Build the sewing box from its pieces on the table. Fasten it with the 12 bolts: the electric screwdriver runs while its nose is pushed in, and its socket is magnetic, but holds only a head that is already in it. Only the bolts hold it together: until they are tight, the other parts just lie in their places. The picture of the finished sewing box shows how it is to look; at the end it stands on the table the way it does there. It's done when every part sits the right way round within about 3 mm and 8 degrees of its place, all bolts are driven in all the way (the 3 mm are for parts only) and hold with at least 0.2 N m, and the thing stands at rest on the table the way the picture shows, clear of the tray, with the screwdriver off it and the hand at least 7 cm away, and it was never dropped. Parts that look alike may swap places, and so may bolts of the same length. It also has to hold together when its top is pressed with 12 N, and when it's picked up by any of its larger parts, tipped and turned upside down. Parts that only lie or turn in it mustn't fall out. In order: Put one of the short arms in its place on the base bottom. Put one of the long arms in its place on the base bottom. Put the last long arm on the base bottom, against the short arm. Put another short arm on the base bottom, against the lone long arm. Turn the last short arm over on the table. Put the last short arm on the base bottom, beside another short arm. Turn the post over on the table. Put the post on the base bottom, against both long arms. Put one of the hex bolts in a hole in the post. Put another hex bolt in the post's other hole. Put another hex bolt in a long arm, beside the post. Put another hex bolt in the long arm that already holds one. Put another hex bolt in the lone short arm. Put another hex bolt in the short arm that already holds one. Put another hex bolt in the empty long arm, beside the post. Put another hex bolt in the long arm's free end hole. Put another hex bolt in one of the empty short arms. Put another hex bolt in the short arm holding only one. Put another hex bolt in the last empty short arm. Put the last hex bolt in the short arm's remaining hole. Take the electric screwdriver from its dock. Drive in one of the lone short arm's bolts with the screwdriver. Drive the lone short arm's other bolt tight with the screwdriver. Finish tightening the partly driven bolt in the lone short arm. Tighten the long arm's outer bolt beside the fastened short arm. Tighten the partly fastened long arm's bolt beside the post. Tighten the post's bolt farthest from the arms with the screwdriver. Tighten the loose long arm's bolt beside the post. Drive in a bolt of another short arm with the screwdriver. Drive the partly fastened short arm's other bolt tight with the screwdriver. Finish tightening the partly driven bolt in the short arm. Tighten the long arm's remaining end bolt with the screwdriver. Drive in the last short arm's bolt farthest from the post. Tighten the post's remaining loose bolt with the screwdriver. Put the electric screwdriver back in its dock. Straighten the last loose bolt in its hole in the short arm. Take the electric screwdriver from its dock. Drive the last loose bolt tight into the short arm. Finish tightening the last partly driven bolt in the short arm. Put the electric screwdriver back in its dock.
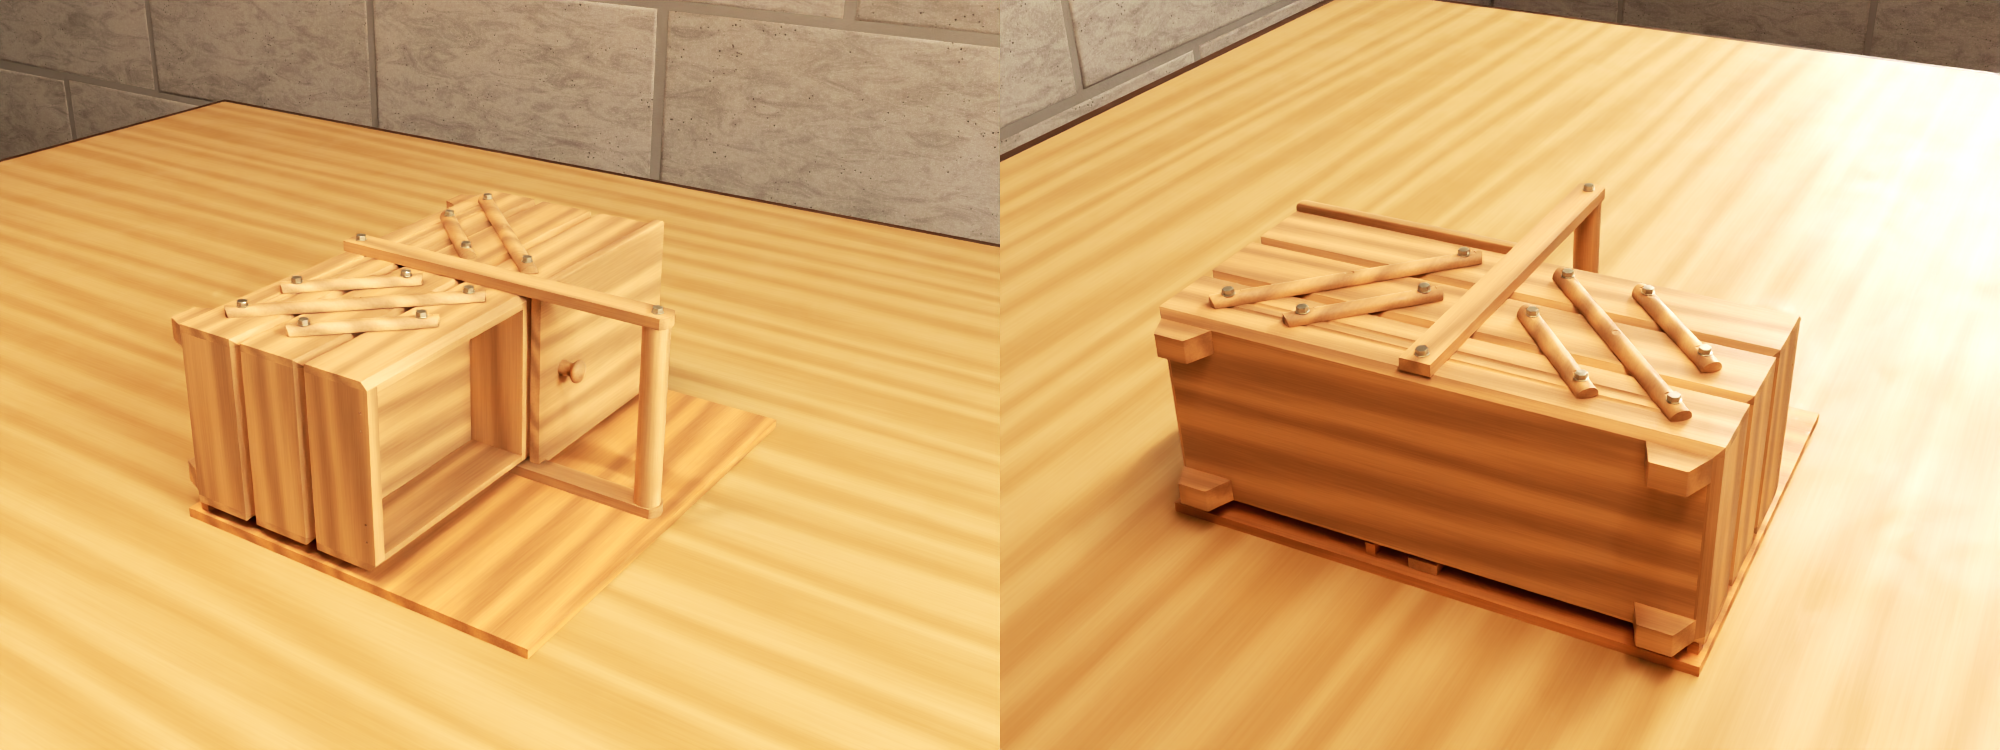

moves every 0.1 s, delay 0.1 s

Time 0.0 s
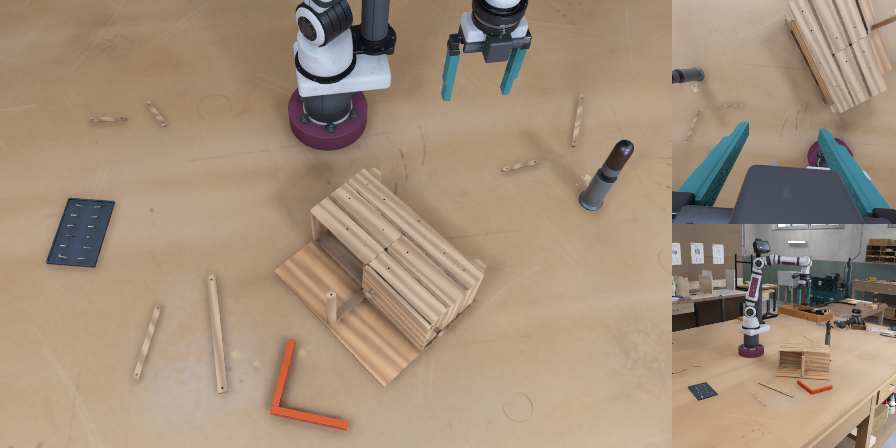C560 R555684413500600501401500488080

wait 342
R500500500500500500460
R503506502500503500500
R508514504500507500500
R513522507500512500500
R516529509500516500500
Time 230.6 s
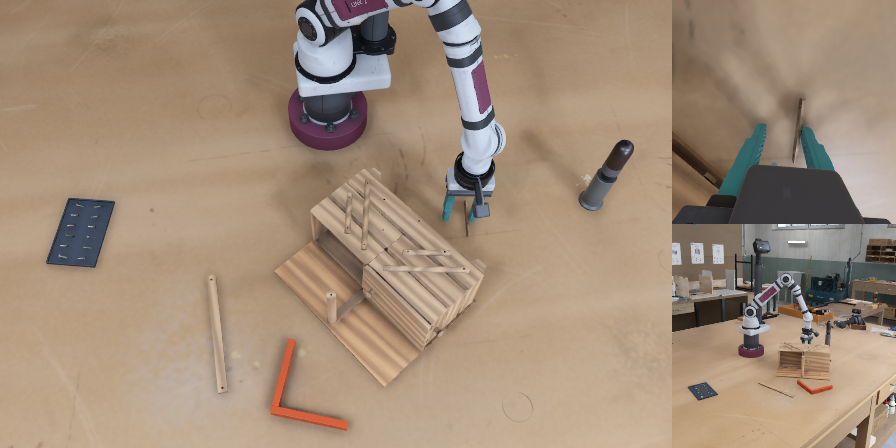C560 R561770407500600500600500497040

R494498500
R494498501
R495496500
R498495498500500500495
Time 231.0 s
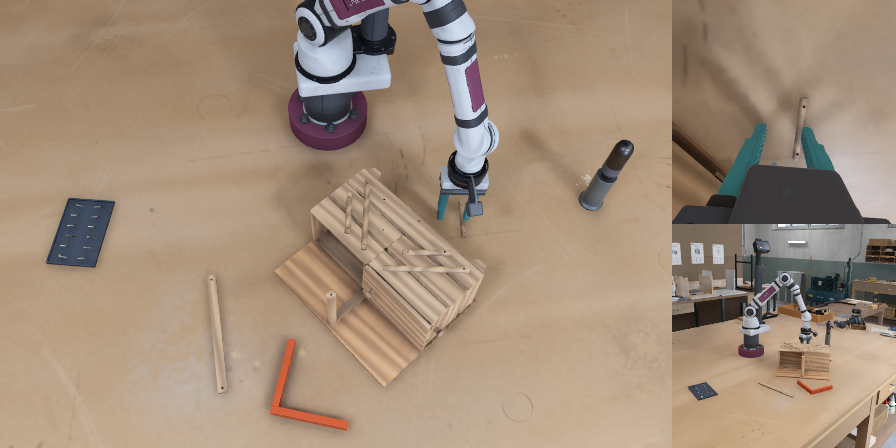C560 R558768407500600500600500497040

R506497489
R512500481
R511501481500500500495
R509501486
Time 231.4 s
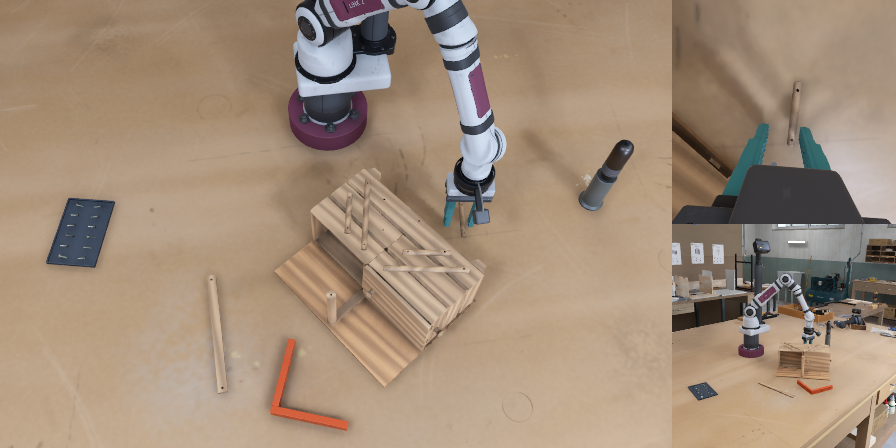C560 R562768401500600500600500497030

R505501493499500500496
hold
R500500500500500500500
R500500500
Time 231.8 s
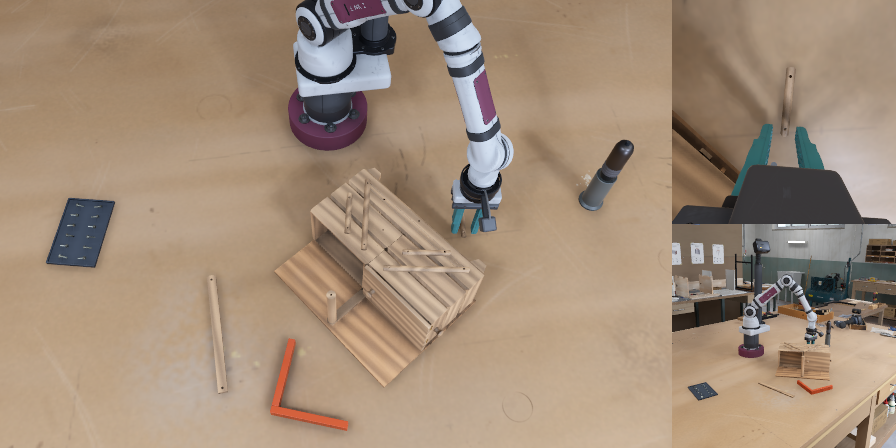C560 R563768399500600500600500497026

hold
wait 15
R500501500500500500495
R501505500
R501508500500500500495
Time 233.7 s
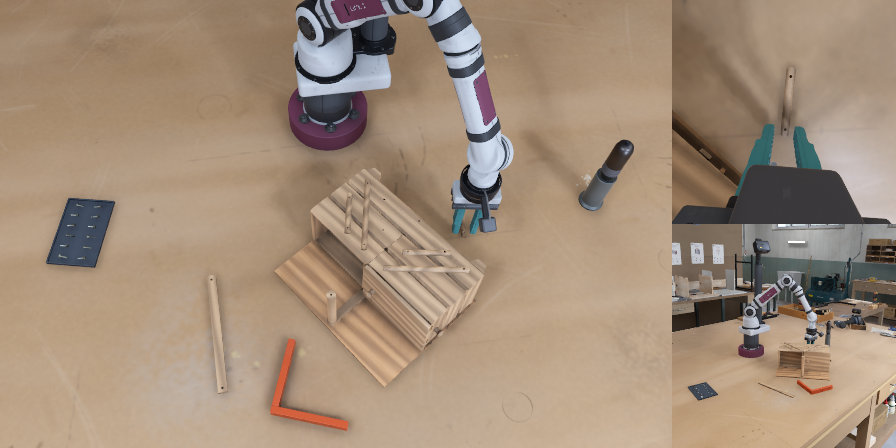C560 R563769399500600500600500497021

R501507500
R501505500
R500503500
hold
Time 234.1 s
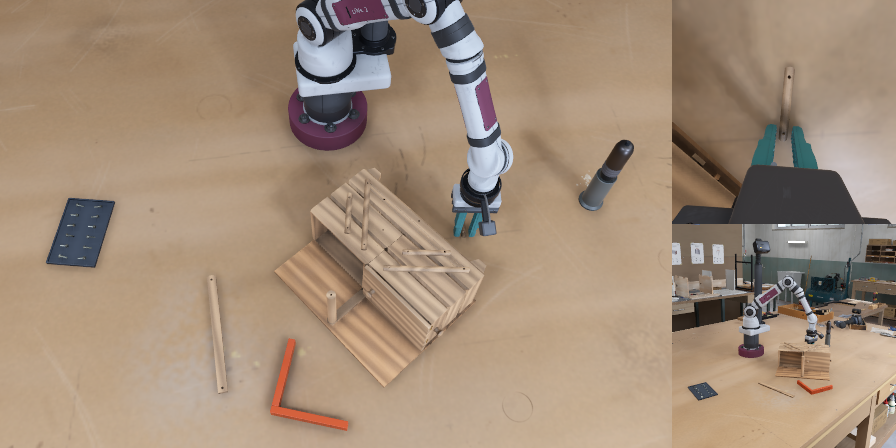C560 R563771399500600500600500497017

hold
R500501500500500500495
hold
hold
R500501500500500500497
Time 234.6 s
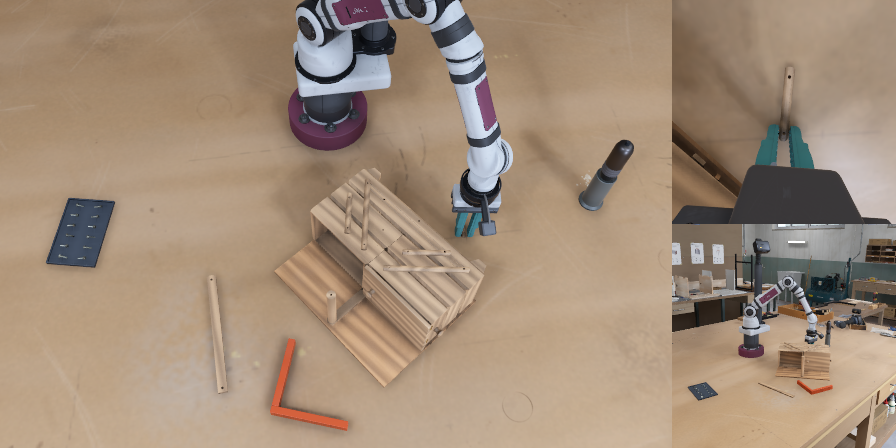C560 R563771399500600500600500497012

hold
R500501500500500500497
hold
hold
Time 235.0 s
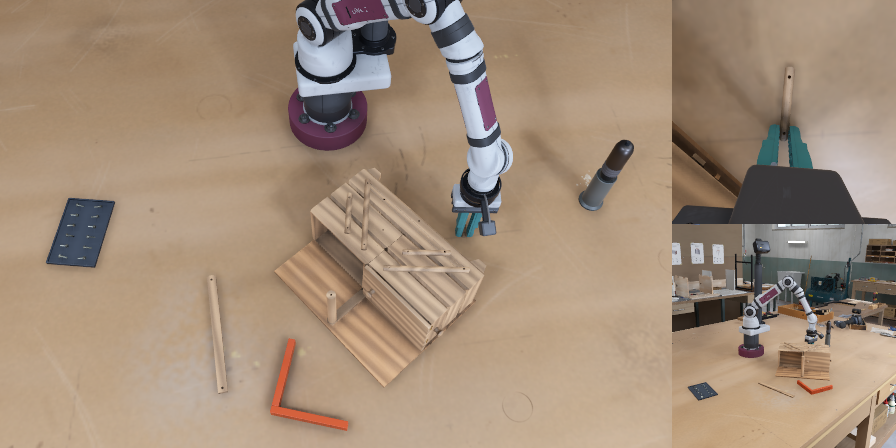C560 R563771399500600500600500497010

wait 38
R500498500
R500492500
R499485500500502500500
R498480499500506500500
R498480499500511500500
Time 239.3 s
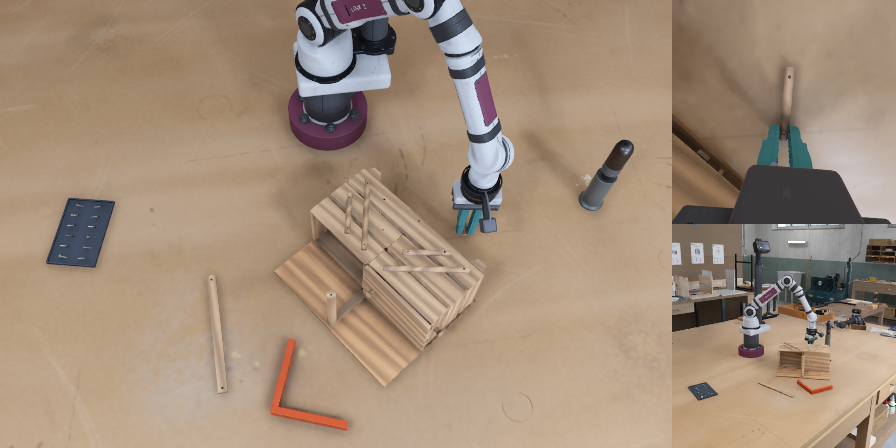C560 R563767399500600500600500494010

R497484500500516500500
R496487500500518500500
R496488500500519500500
R496488500501519500500
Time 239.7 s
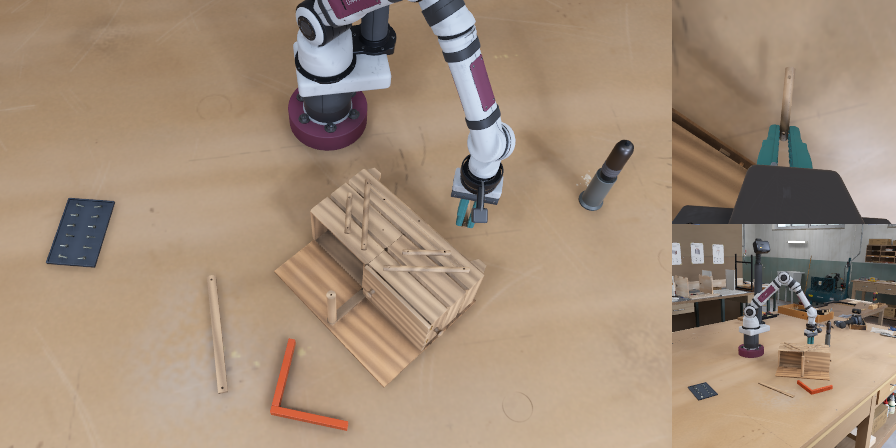C560 R562760399501600499596499471010

R496487500501519500500
R496488500500519500500
R496488500500518500500
R496488500500518501500
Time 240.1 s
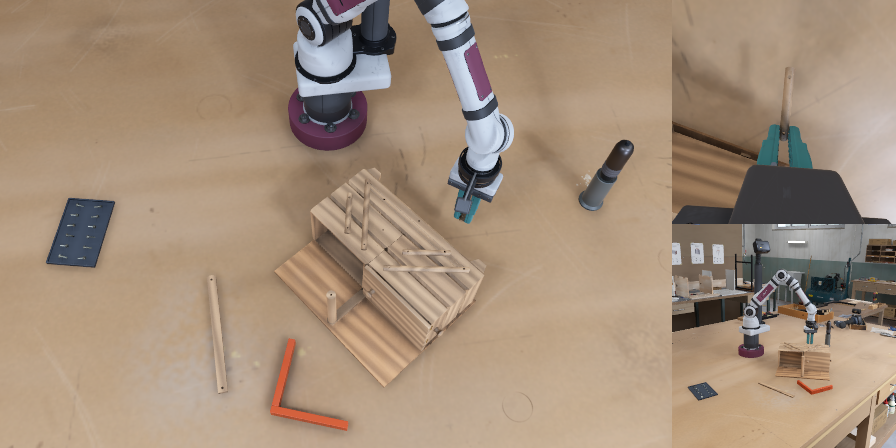C560 R560755399501600500585499448010

R496488500500519501500
R496488500500519500500
R496488501501518500500
R496488501501518500500
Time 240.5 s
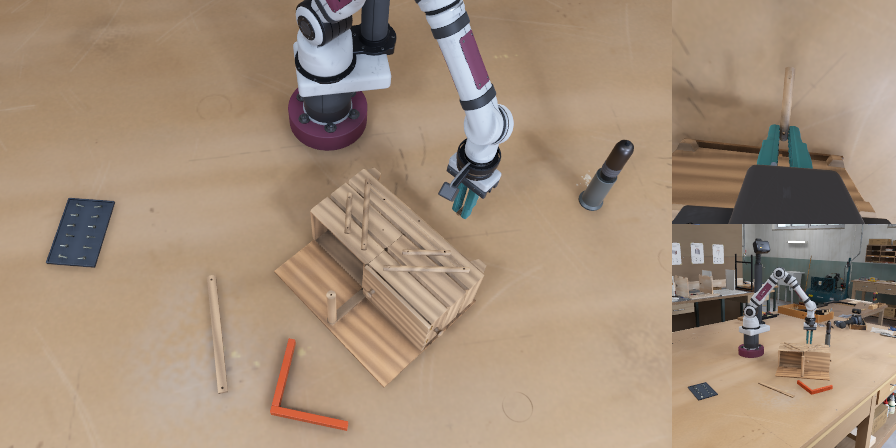C560 R558749399500600499567499426010

R496487500500519500500
R495488500500519500500
R495488500500518500500
R496488500500518500500
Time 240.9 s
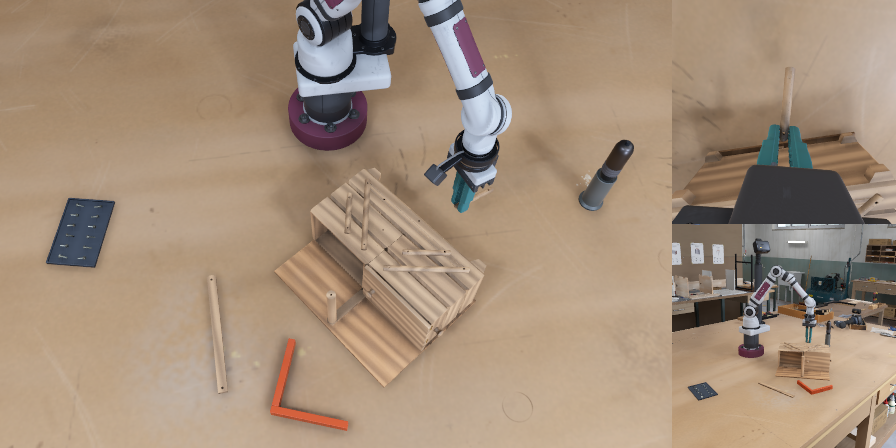C560 R557744399501600500544499410010

R496488500500519500500
R496488500501519501500
R496488500501518500500
R495490501500518500500
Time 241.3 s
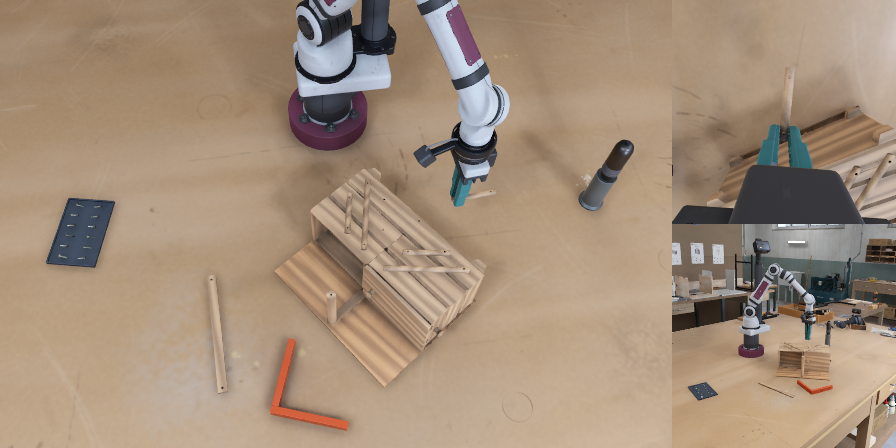C560 R555739399500600500517500401010

R493492501500519500500
R492493500500519500500
R491494500500519500500
R490495500500518500500
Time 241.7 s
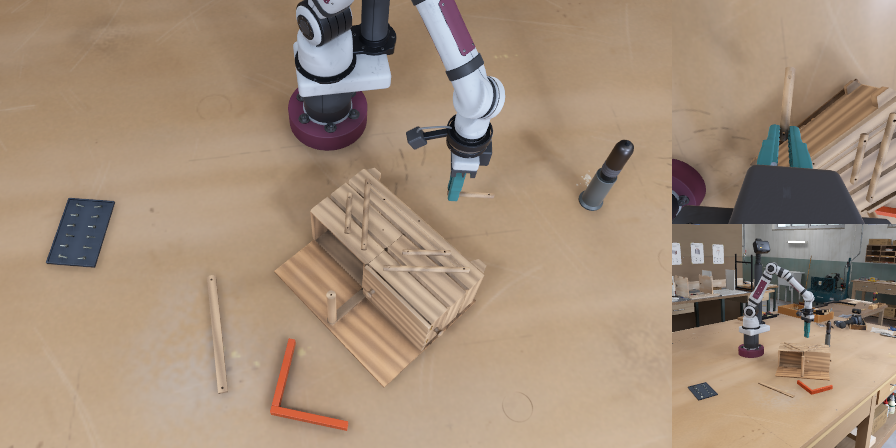C560 R552734400500600500484500401010

R489497500500518501500
R488499501501519501500
R487500501501519500500
R487500500500518500500
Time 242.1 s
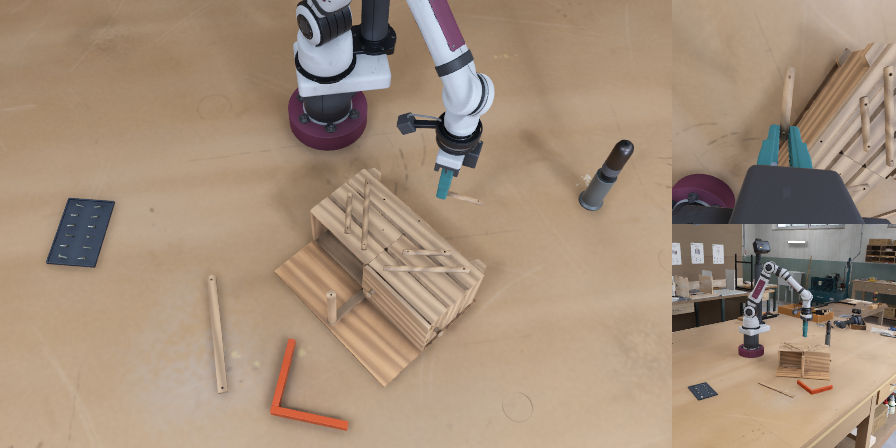C560 R547733400500600500461500408010

R487500500500518500500
R487500500500519500500
R487500500500519500500
R487500500500518501500
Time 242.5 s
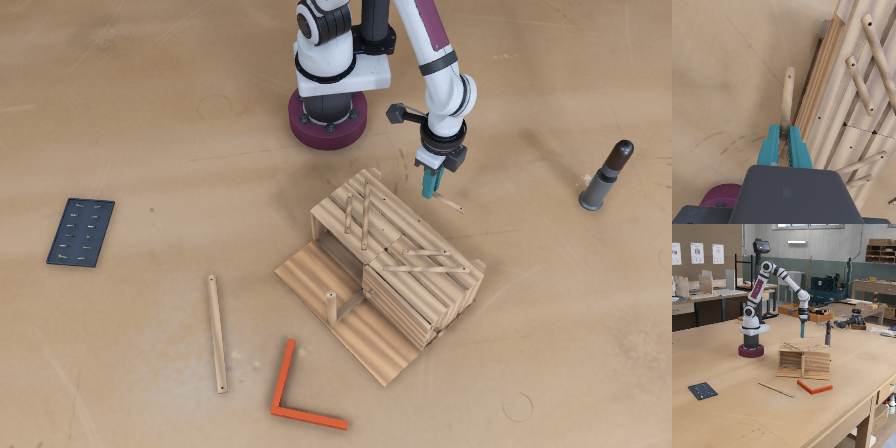C560 R541733400500600500433500425010

R487500501500518501500
R487500501500518500500
R487500500500519500500
R486500500500519500500
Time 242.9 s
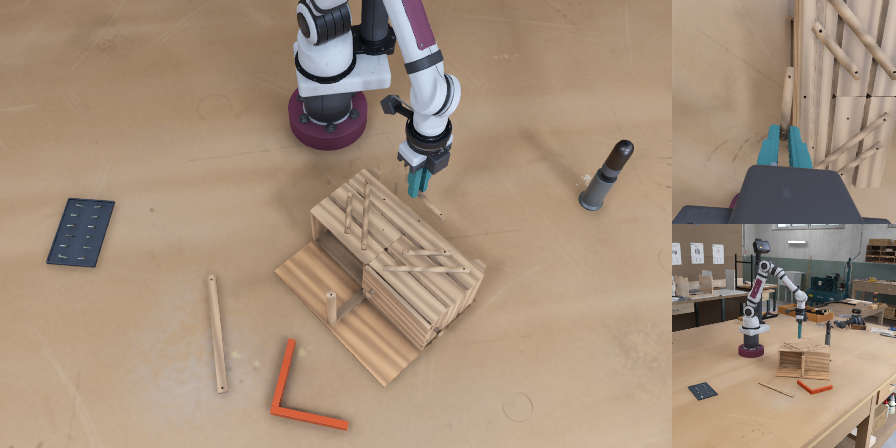C560 R535733400500600500416500447010

R487500501500518500500
R487500501500518501500
R487500501500519501500
R487500500500519500500
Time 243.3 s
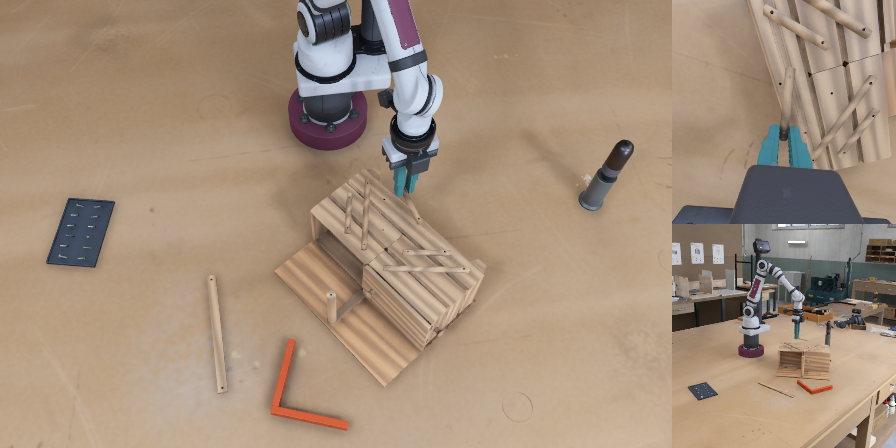C560 R529733400500600500404500472010

R487500500500519500500
R488502500500517500500
R490506500500515500500
R492510500500511501500
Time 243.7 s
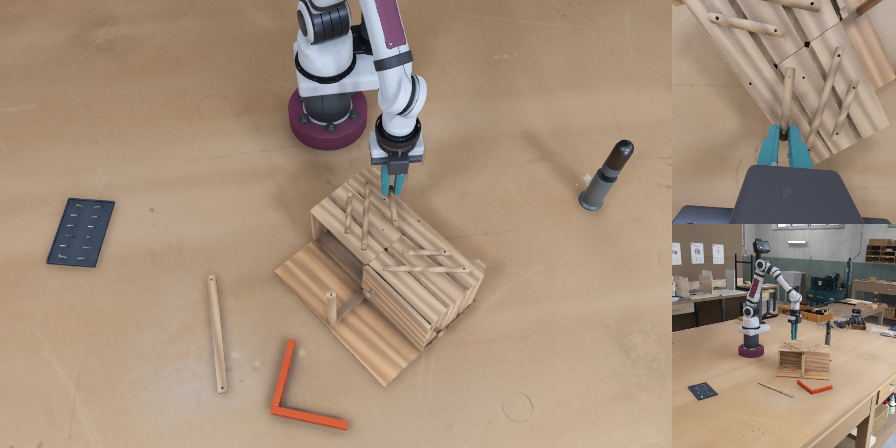C560 R525734400500600500400500496010

R496515501500505501500
R498513501
R499507500500500500500
hold
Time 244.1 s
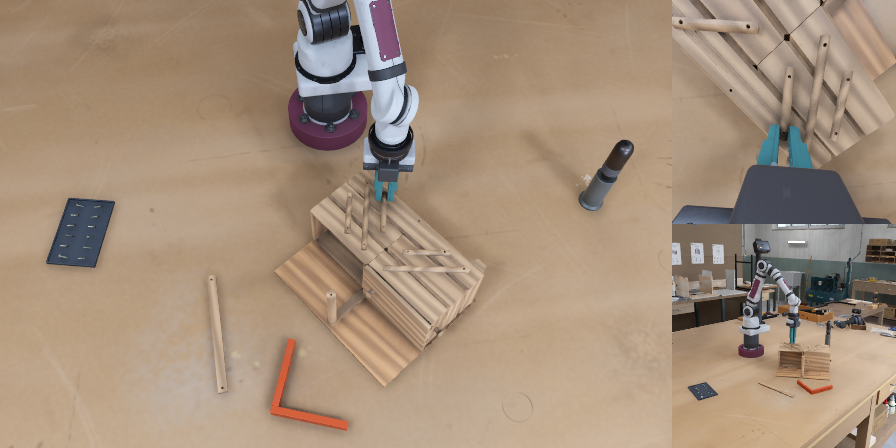C560 R522739400500600500400500507010

hold
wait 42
R501500500
hold
hold
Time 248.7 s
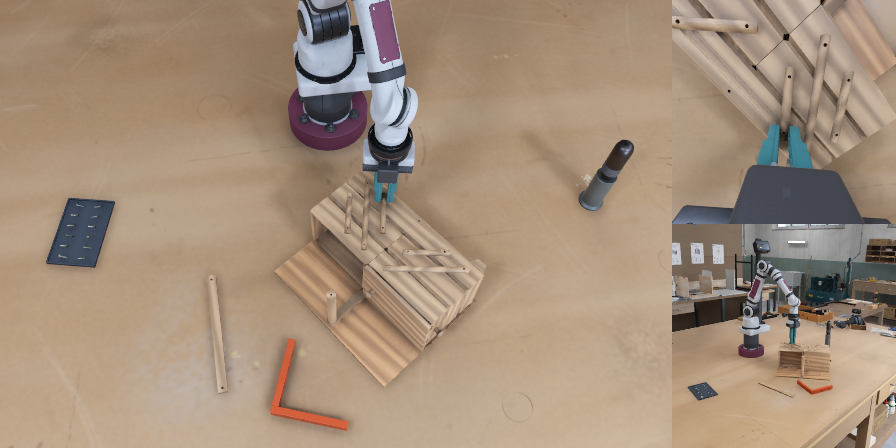C560 R523740400500600500400500507010

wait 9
R500501500
R500502500
hold
R500502500
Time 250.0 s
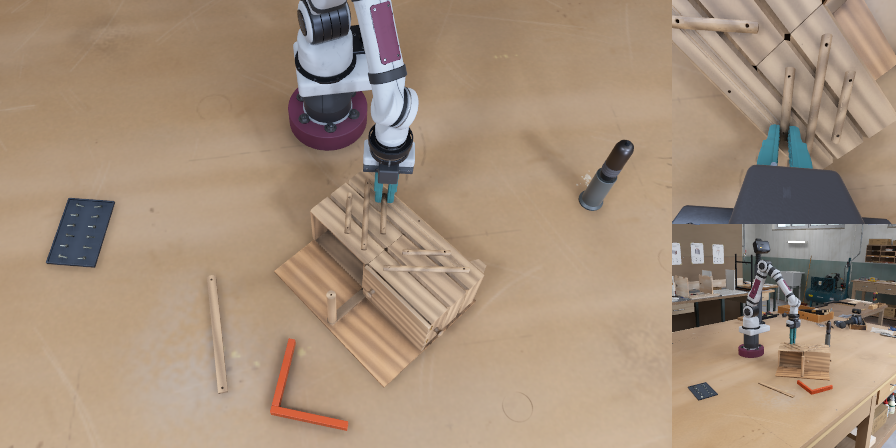C560 R523740400500600500400500507010

hold
R500502500
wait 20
R500501500500500500506
hold
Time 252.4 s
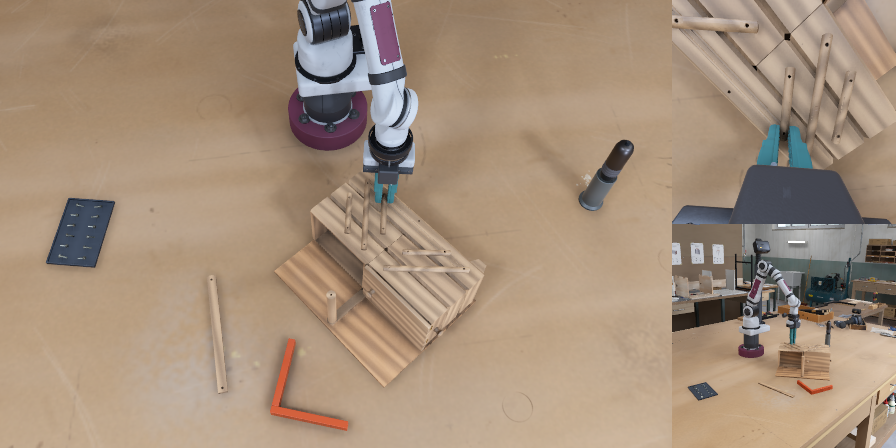C560 R523740400500600500400500507010

R500500500
hold
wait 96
R500498500
R500493501
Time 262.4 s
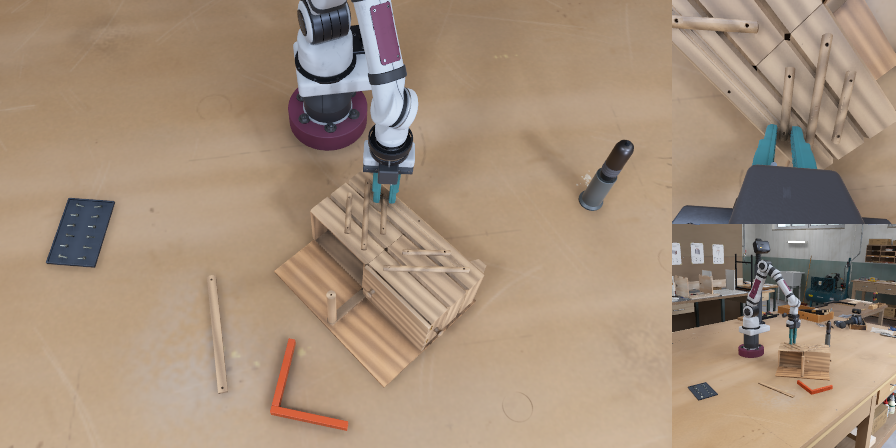C560 R523740400500600500400500507016

R497488499500500500515
R488486494499499500500
R475487489498498500500
R463492484497497500500
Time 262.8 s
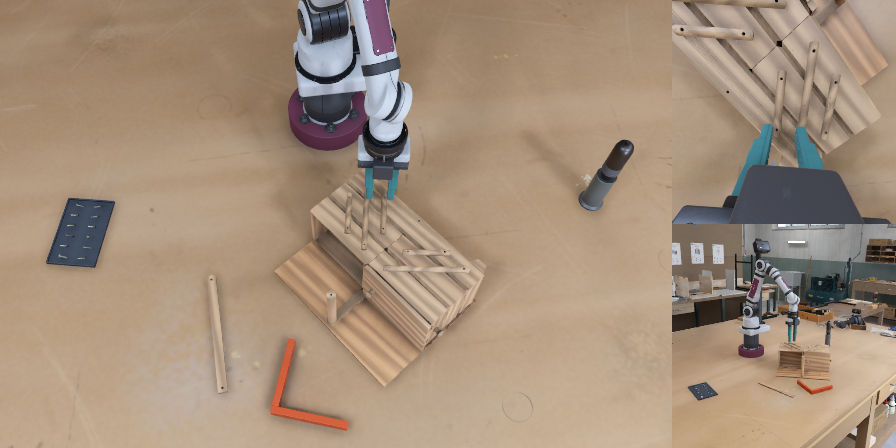C560 R517734398501600498400501505031

R454497481496497501500
R449500480496496501500
R448501481496496501500
R448501483496496502500
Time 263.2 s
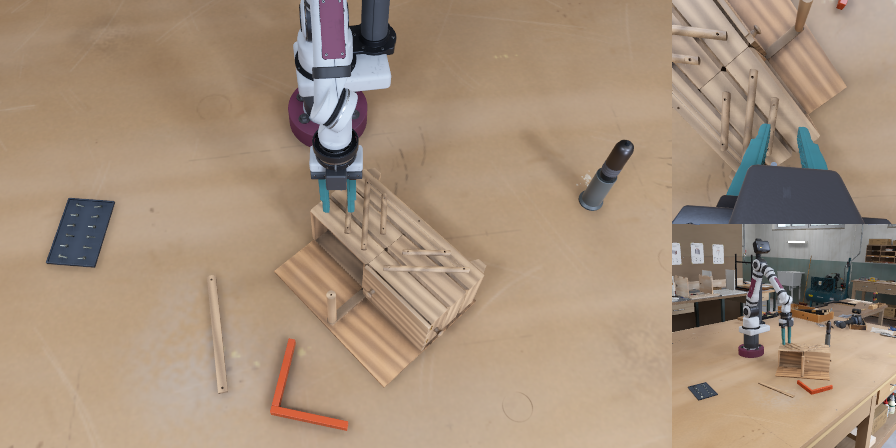C560 R499734390502600494400502500031

R448501483495496502500
R448502483495496502500
R449504483496496502500
R450510484496496502500
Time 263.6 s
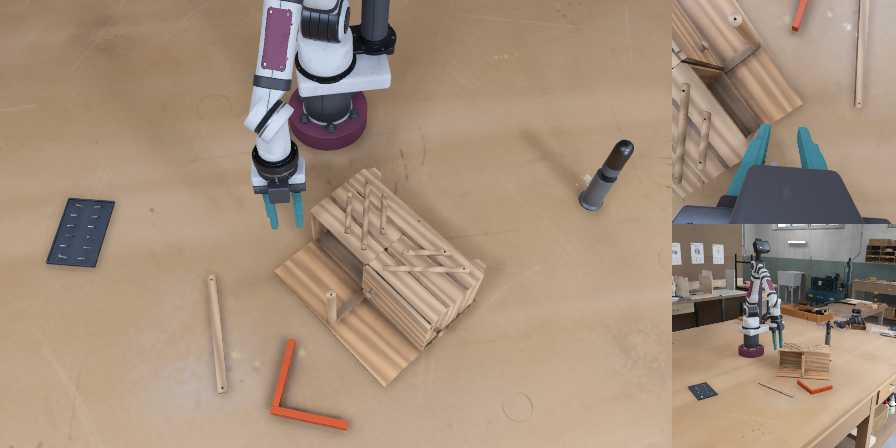C560 R475735382503599487400502493031

R452517486495496501500
R455525487495496501500
R458531488495496502500
R462537490495496502500
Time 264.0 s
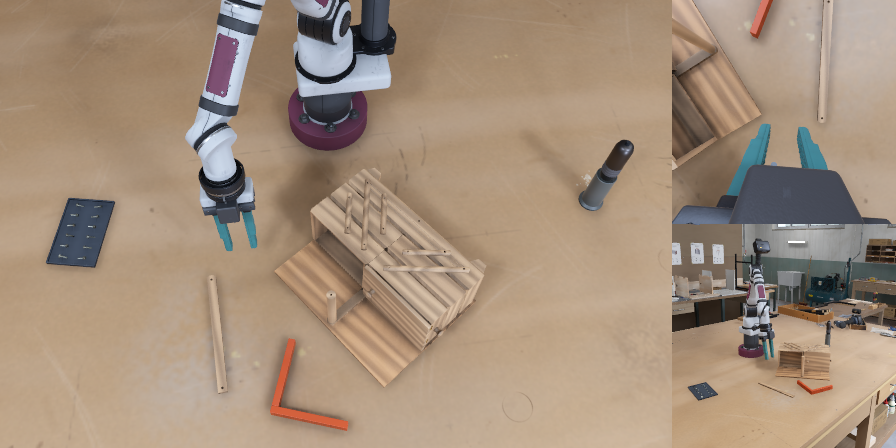C560 R456745376504598481401502487031

R467539493495497501500
R472539494496497501500
R478536496497498502500
R487531498497499502500
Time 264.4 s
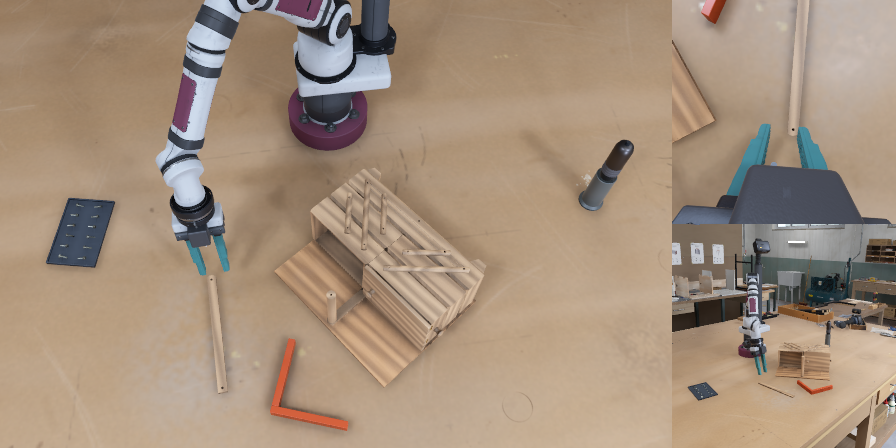C560 R444761373505597476402501482031

R494523499
R498512499
R499503500
R500500500500500500500
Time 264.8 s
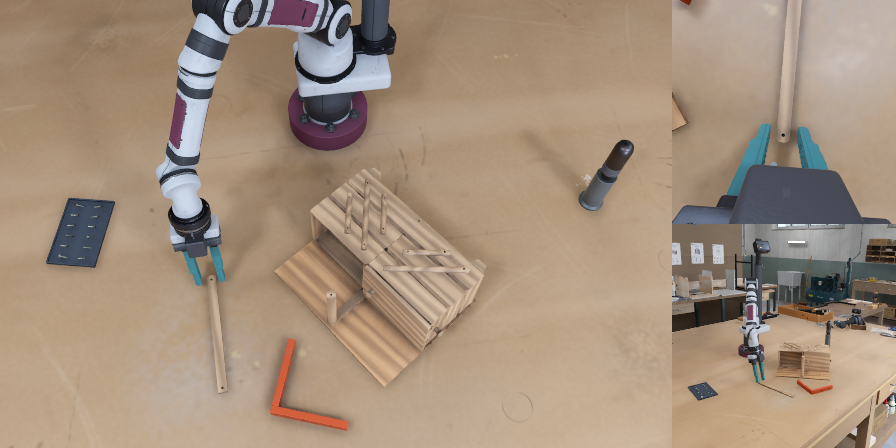C560 R442767373504597474402500482031

hold
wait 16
R500500500500500500497
R500503500500500500497
R500507500
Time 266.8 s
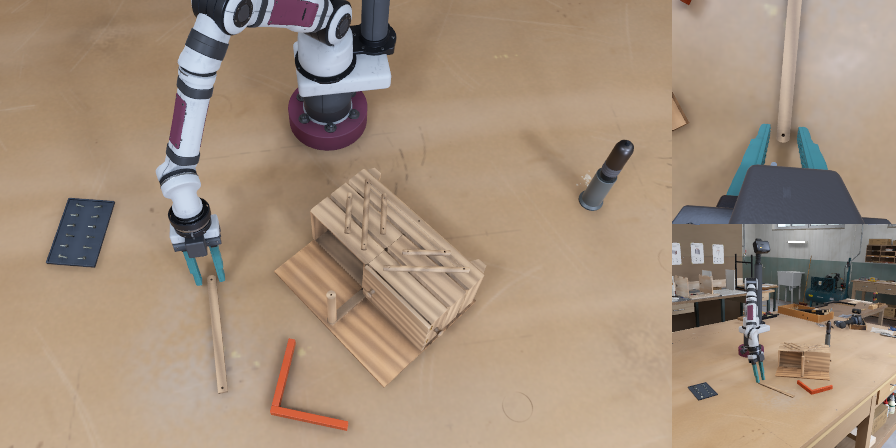C560 R442768373505597474402500482028

R500508500500500500497
R500507500
R500504500
hold
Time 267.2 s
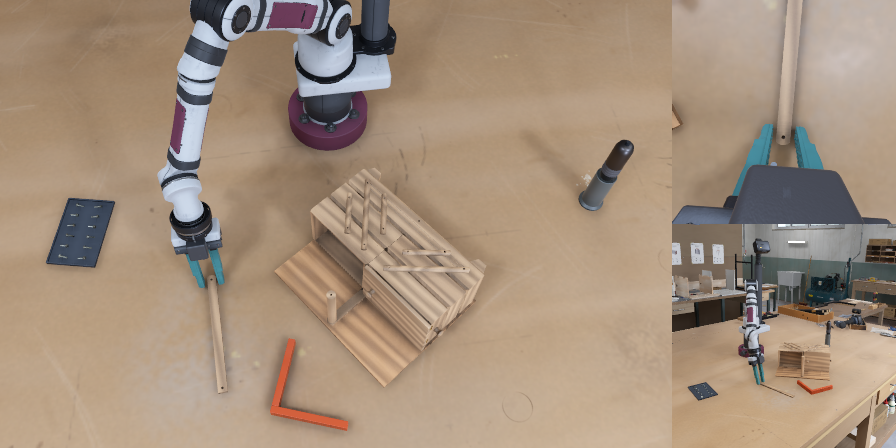C560 R442771373505597475402500482025

hold
R500500500500500500497
R500500500500500500497
R500500500500500500497
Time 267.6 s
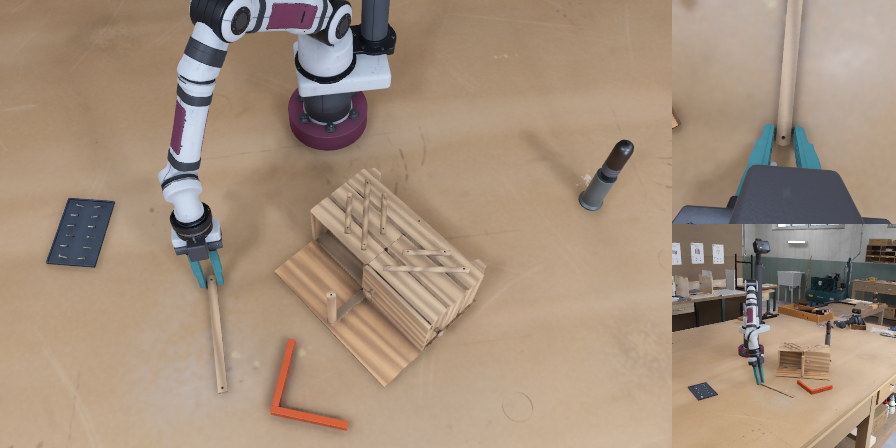C560 R442771373505597474402500482022

hold
R500500501500500500497
hold
R500500500500500500497
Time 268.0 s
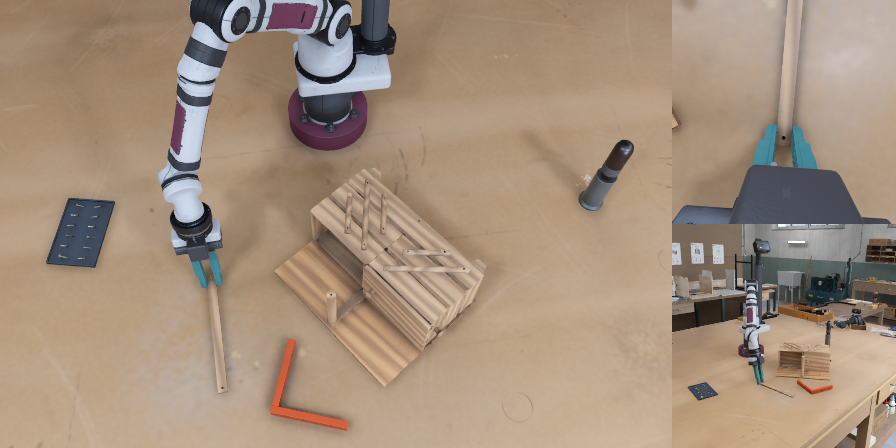C560 R442771373505597474402500482016

hold
R500500500500500500497
R500500500500500500497
R500500500500500500497
R500500500500500500497
R500500500500500500497
R500500500500500500497
R500500500500500500497
R500499500500500500497
R500493500500500500497
R500488500500500500497
R500487499502499500497
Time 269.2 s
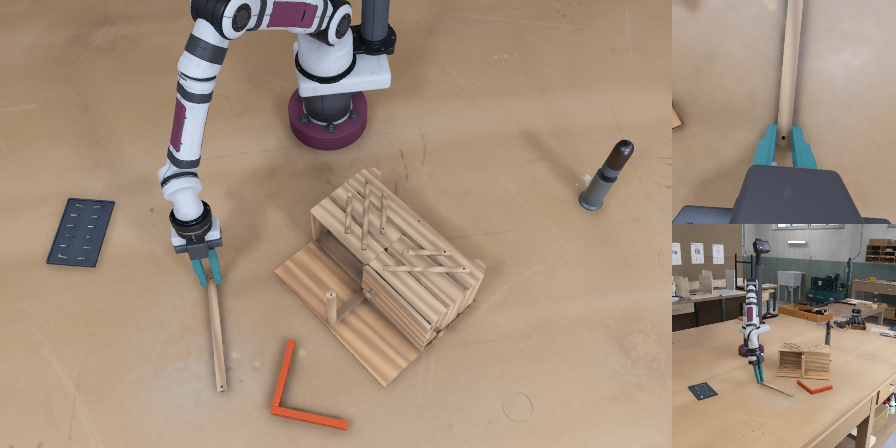C560 R442768373505597474402500482016

R500488500505497501497
R499483500509496502497
R498477500513495503497
R496473502516494504500
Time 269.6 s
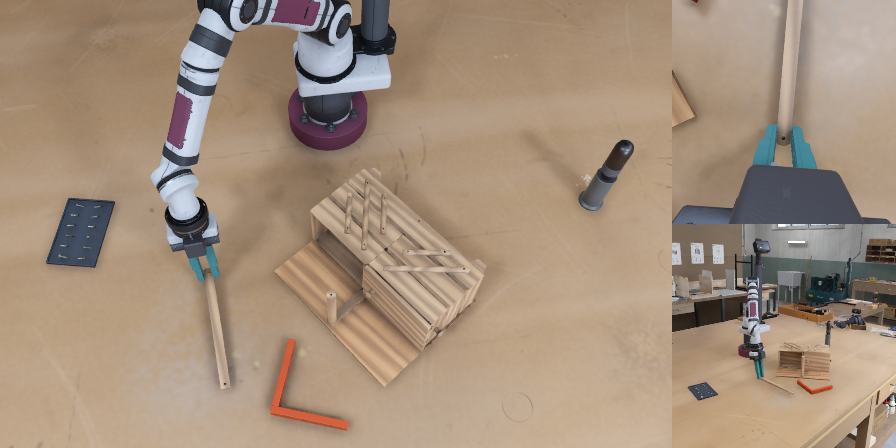C560 R442762373504599484403500477016

R495470502517493505500
R494469503517493505500
R493470504517493506500
R493472504517493506500
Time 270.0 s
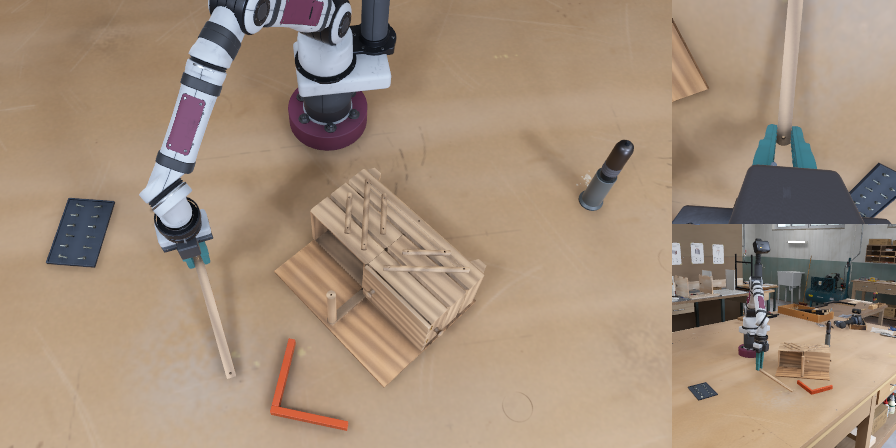C560 R439747375495599512406499466016

R492473504517493506500
R491473505516493507497
R491474505516493508497
R490475506517493508497
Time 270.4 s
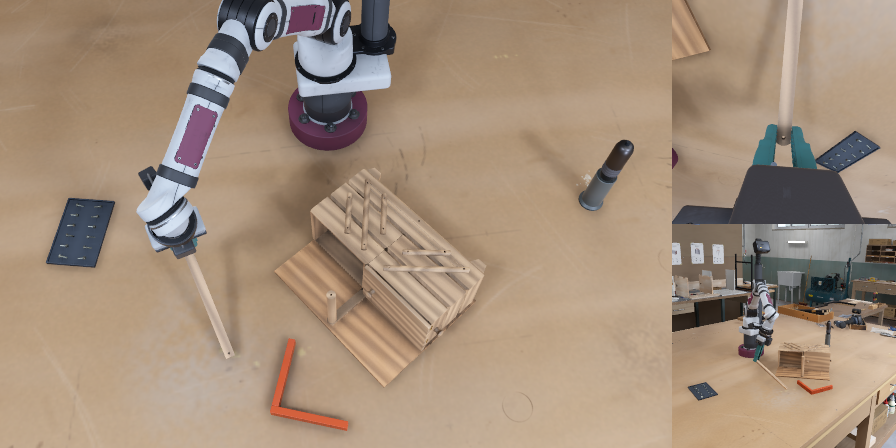C560 R435735377483593533410499456016

R489477506517493508497
R489479506516493508497
R489480506516493509500
R488482506516493509500
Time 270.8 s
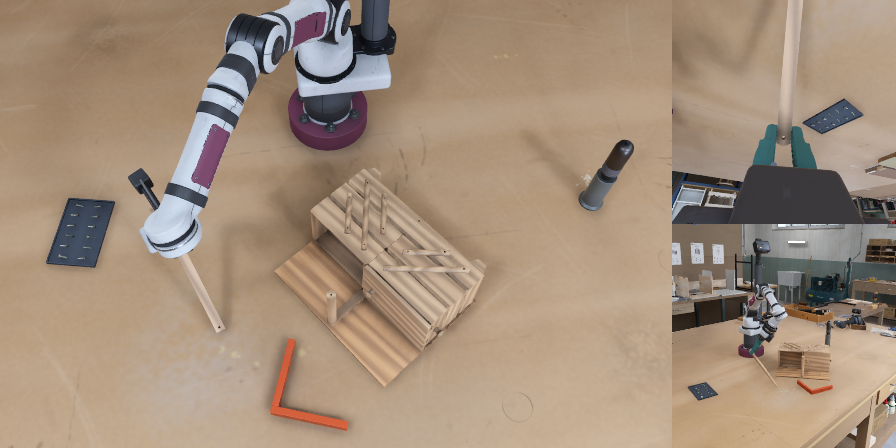C560 R430725379467580551415499447016

R488484506516492510497
R488486506515492510497
R488487506515492510500
R489489506515493511497
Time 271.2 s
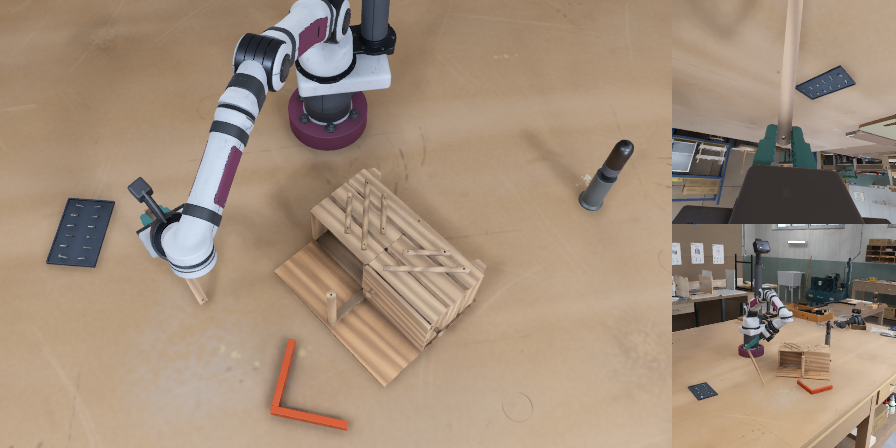C560 R425718382451561562422500438016

R489490506514493512497
R490493505513493512497
R490495504513493512497
R491497504513493512497
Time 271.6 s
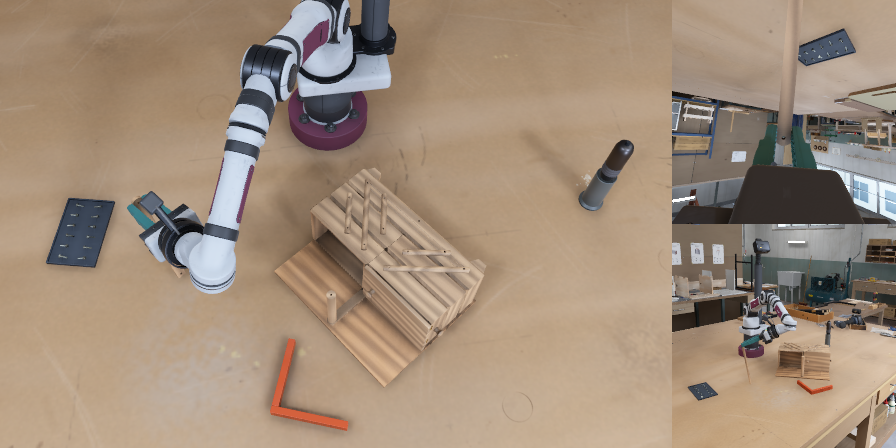C560 R420715384435538566429499430016

R492500504512493512497
R493503504512493513497
R493505503512493513497
R494507502511493513497
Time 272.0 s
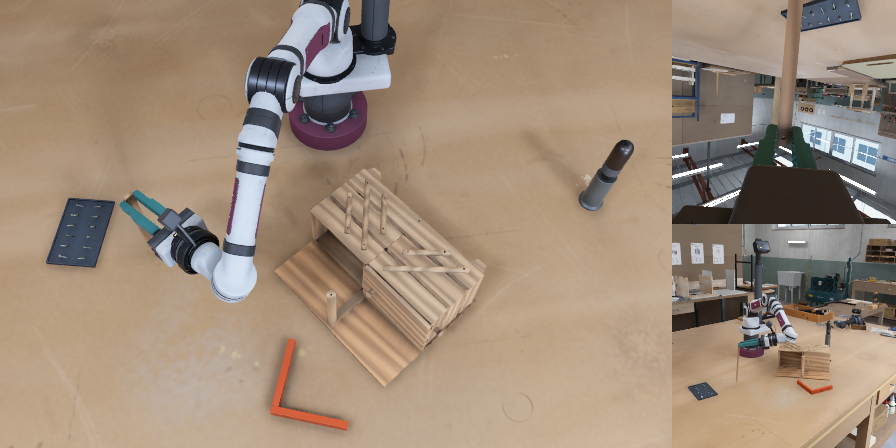C560 R416716386423512563437500423016

R497510501510493514497
R504513498510493514497
R511515493509494511497
R524517484503496503500
